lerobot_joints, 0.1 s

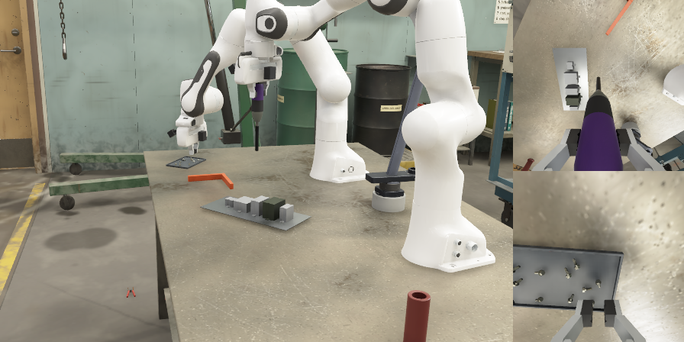R joints -18 33 -15 123 20 28 -195, 520 -672 799, -1 3 -100, -55 -84 -2, 12. L joints 61 10 -3 104 1 66 9, 383 -156 1101, 1 0 -100, -75 -66 0, 37. Camera 793 1524 1346, -23 -93 -27, -97 23 1
{"right_j1.pos": -17.7, "right_j2.pos": 32.7, "right_j3.pos": -15.2, "right_j4.pos": 122.8, "right_j5.pos": 20.0, "right_j6.pos": 28.2, "right_j7.pos": -195.4, "right_grip.pos": 15, "left_j1.pos": 60.9, "left_j2.pos": 10.3, "left_j3.pos": -3.2, "left_j4.pos": 104.0, "left_j5.pos": 0.5, "left_j6.pos": 65.9, "left_j7.pos": 8.9, "left_grip.pos": 46}

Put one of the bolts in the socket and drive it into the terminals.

{"right_j1.pos": -17.9, "right_j2.pos": 34.5, "right_j3.pos": -15.1, "right_j4.pos": 120.7, "right_j5.pos": 20.6, "right_j6.pos": 28.6, "right_j7.pos": -193.8, "right_grip.pos": 15, "left_j1.pos": 60.9, "left_j2.pos": 10.2, "left_j3.pos": -3.2, "left_j4.pos": 103.9, "left_j5.pos": 0.5, "left_j6.pos": 66.1, "left_j7.pos": 8.9, "left_grip.pos": 0}
